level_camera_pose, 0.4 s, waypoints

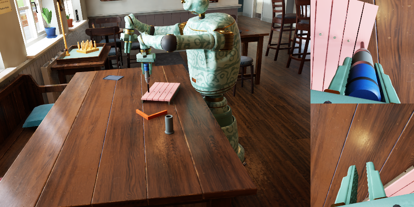R -222 413 1939, -20 98 -7, 76 20 62, 16. L -84 508 1713, 0 100 1, -96 -1 29, 35. Base. Camera 683, -2 39 92, 100 6 0
R444603735480598493576520562016 L479627678500600501404499529035 B500500500

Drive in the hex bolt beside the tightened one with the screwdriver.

R444603735481598493576519562016 L479625678500600500404500529025
